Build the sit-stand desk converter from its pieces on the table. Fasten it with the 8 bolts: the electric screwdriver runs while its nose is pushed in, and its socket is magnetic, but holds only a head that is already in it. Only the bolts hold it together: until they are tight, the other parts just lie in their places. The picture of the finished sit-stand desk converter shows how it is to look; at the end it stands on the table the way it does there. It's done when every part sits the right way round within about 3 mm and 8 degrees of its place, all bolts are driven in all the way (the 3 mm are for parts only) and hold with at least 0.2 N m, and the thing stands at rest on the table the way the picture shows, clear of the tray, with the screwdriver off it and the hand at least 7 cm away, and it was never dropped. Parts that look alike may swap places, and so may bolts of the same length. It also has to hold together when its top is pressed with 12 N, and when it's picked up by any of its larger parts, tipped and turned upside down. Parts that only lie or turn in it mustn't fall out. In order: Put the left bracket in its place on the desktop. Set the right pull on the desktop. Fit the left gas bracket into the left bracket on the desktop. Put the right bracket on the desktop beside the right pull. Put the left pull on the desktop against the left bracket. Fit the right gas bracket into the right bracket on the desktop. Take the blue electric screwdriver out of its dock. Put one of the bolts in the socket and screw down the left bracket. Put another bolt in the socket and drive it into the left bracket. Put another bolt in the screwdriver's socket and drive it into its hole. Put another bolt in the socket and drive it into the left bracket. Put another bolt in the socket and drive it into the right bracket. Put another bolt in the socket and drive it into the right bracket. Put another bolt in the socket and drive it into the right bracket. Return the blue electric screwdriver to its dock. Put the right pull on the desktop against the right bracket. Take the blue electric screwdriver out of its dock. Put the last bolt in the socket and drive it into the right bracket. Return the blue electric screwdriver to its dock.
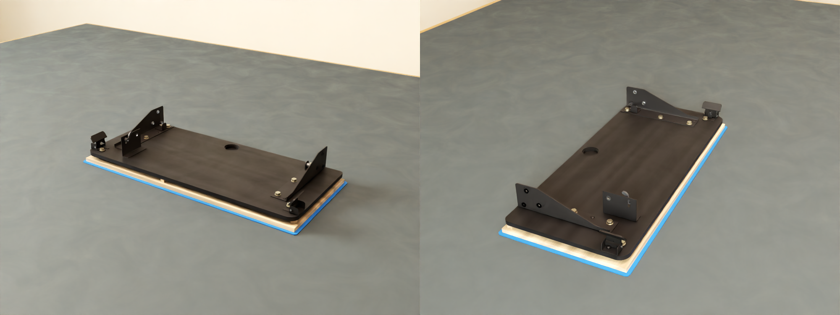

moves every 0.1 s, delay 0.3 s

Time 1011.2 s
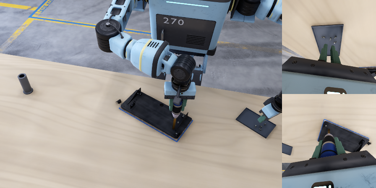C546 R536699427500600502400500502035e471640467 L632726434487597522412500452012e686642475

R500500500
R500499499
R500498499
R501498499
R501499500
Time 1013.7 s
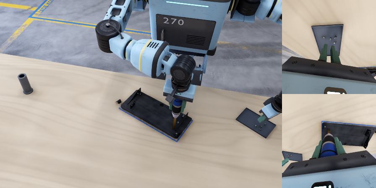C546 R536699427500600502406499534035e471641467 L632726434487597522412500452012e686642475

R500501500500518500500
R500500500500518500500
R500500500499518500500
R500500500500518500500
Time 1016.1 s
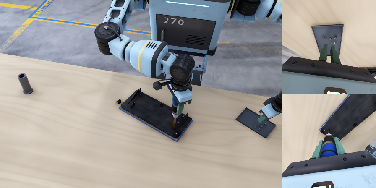C546 R536699427501600501465499594035e470644467 L632726434487597522412500452012e686642475

hold
hold
hold
hold
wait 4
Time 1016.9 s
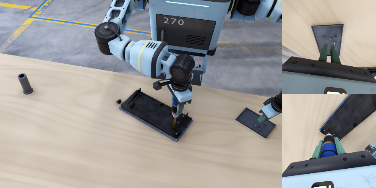C546 R536699427501600501465499594035e470644467 L632726434487597522412500452012e686642475

hold
hold
R500502500
R500503500
hold
R500504499
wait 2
R500503500
hold
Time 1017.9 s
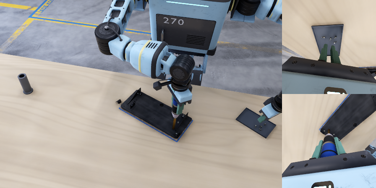C546 R536700427501600501465499594035e470644467 L632726434487597522412500452012e686642475

R500504499
hold
hold
hold
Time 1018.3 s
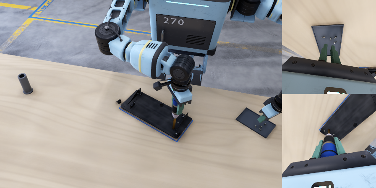C546 R536700427501600501465499594035e470644467 L632726434487597522412500452012e686642475

hold
hold
hold
hold
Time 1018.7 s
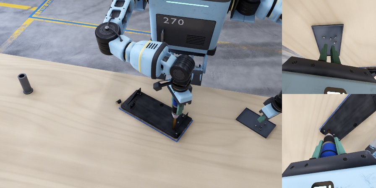C546 R536700427501600501465499594035e471644467 L632726434487597522412500452012e686642475

R500503500
hold
R500502500
R500501499
R500499500
R500497500
R500497500
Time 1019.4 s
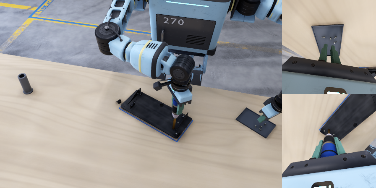C546 R536700427501600501465499594035e471644467 L632726434487597522412500452012e686642475

R501495499
R501494499
R501493500
R500496501
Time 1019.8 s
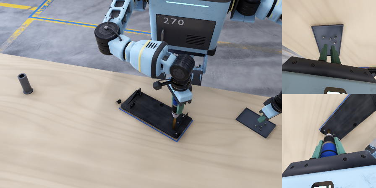C546 R536699427501600501465499594035e470644467 L632726434487597522412500452012e686642475

hold
hold
R500499500
hold
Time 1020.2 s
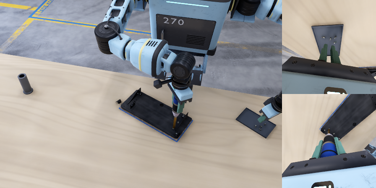C546 R537697427501600501465500594035e470643467 L632726434487597522412500452012e686642475

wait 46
L500500500500500500497
R500495500 L500502500
R500491501 L500504500
R500485501 L500507500501501500500
R500480501501500500500 L500509501501502500500
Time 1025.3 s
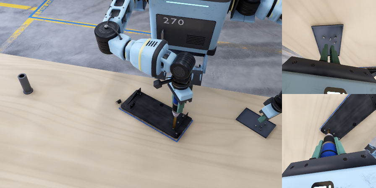C546 R536697427501600501465500594035e470643467 L632726434487597522412500452008e686642475

R500481500 L500511501
R500487499 L500512501500501500500
R500493500 L500510501
L500507501
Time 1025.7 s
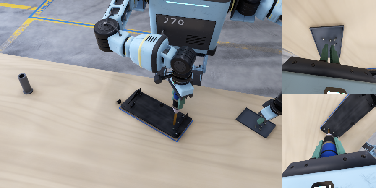C546 R536690427501600502465499594035e470639467 L632730434488596523412500453008e685644474

L500504500
hold
hold
hold
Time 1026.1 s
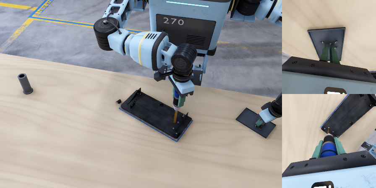C546 R536688427501600502465499594035e470638467 L632734435488596524411500454008e684645473

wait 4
L500501500
hold
L500501500
L500501500
hold
L500500500
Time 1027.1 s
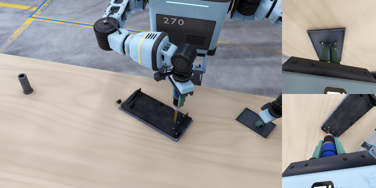C546 R536688427501600502465499594035e470638467 L632734434488596523411500454008e684645473

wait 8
L500501500500500500497
hold
L500501501500500500497
hold
hold
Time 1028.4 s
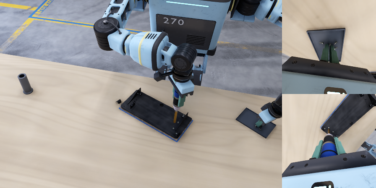C546 R536688427501600502465499594035e470638467 L632734434488596523411500454002e684646473

L501501500500500500504
hold
hold
hold
hold
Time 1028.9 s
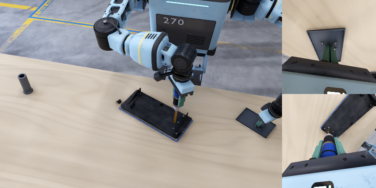C546 R536688427501600502465499594035e470638467 L632734434488596523411500454002e684646473

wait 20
R501499501
R503497504500499500500 L500499501
R506496508500497500500 L500496501
R510495514500495500500 L499492501500498500500
R514494520500493500500 L497489501501495500500
R519493525500491500500 L494485502502490500500
R522493529500490500500 L490483503503484500500
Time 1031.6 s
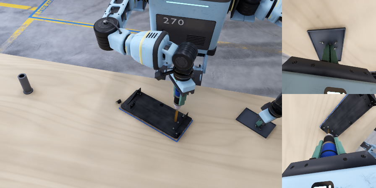C546 R538688429501600502463499593035e470638467 L632734435488596523411500454002e684645473

R524493531500489500500 L486483504505478500500
R525492531500488500500 L484485505506474499500
R525492529500489500500 L482486505507471499500
R524493527500490500500 L481487506508469500500
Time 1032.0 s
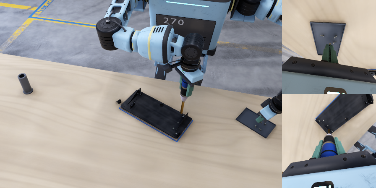C546 R547685441501600501450499586035e475637466 L629726436483596524422502437002e686643475

R522497521500492500500 L482489507509469500500
R520500515500494500500 L482492507510470500500
R516503508 L482496507511470499500
R513503503500498499500 L482498507511471499500
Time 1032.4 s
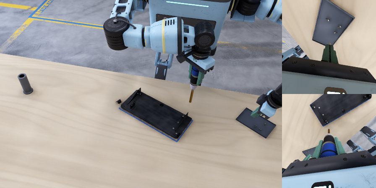C546 R557682452501600501437499578035e481636464 L622721438475594525452510413002e686642476

R509503501 L481498506512471499500e499499499
R505502500 L481499506513471500500
L482499506513472500500
L482500508514472499500
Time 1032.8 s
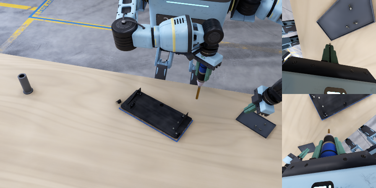C546 R564683456501600501433500574035e487636464 L614719441464590525495525403002e686643476

L482499506515472499500
L482500506516473500500
L482500506517474500500
L482500507517474499500
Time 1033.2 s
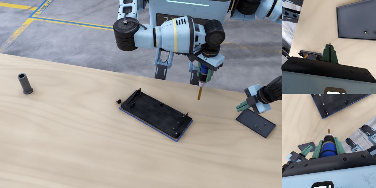C546 R566684456501600501432500574035e488636464 L606718444454585525536544418002e686643476

L483500507518474499500e499501497
L483500506519474500500
L483499505519475500500
L482498506519476499500
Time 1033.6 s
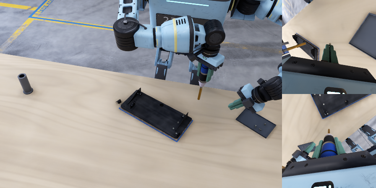C546 R565684456501600501432500574035e488637464 L597718447444579526566562457002e685645475

L482499506520477499500
L483499506521477500500
L483499506522477500500
L482500506523478500500
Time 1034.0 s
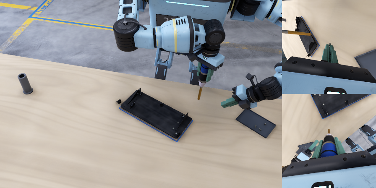C546 R565684456501600501432500574035e488637464 L589718450435572525575566504002e684647474

L481501506523478500500e495504494
L482502506523479500500
L483503506524480500500
L483506506525480500500
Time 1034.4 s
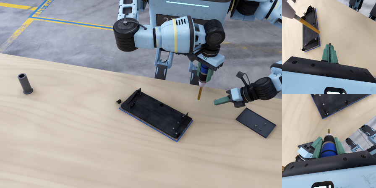C546 R565684456501600501432500574035e488637464 L582718452428564524567559545002e683649473

L483507506525481500500
L484507505523483500500
L486506504520486501500
L489504503516489501500
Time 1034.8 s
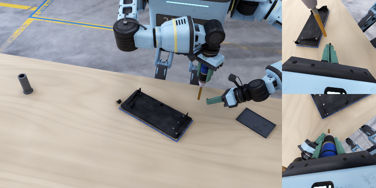C546 R565684456501600501432500574035e488637464 L574719455420556523547534581002e680652470

L492503502511493500500
L495502502506496500500
L498501501503498500500
hold
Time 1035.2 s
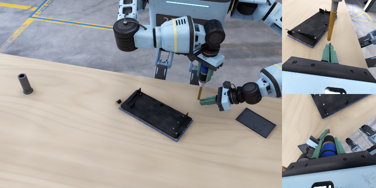C546 R565684456501600501432500574035e488637464 L568722456415549521527506596002e677657469

hold
hold
hold
hold
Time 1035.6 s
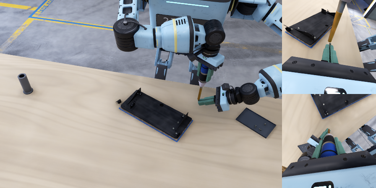C546 R565684456501600501432500574035e488637464 L567722457414547521523500597002e676658468

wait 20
R501501501
R501503502
R502504503 L500499500
R502504502
R501503501
R500502501
